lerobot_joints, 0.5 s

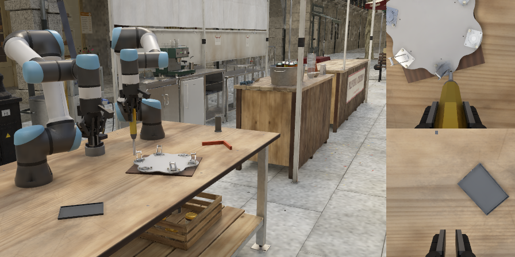R joints -23 -19 122 104 90 -23, 429 -430 232, 0 0 -100, 0 -100 0, 12. L joints 48 6 100 105 90 52, 307 -55 238, 0 1 -100, 7 -100 -1, 29. Camera 1423 -1412 576, -49 84 -23, 86 50 -2
{"right_j1.pos": -22.7, "right_j2.pos": -18.6, "right_j3.pos": 122.4, "right_j4.pos": 103.8, "right_j5.pos": 90.2, "right_j6.pos": -22.5, "right_grip.pos": 14, "left_j1.pos": 48.3, "left_j2.pos": 6.0, "left_j3.pos": 99.7, "left_j4.pos": 105.0, "left_j5.pos": 90.4, "left_j6.pos": 52.3, "left_grip.pos": 34}

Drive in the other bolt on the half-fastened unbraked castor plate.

{"right_j1.pos": -22.7, "right_j2.pos": -18.6, "right_j3.pos": 122.4, "right_j4.pos": 103.8, "right_j5.pos": 90.2, "right_j6.pos": -22.5, "right_grip.pos": 14, "left_j1.pos": 48.3, "left_j2.pos": 6.9, "left_j3.pos": 102.2, "left_j4.pos": 108.6, "left_j5.pos": 90.4, "left_j6.pos": 52.3, "left_grip.pos": 18}
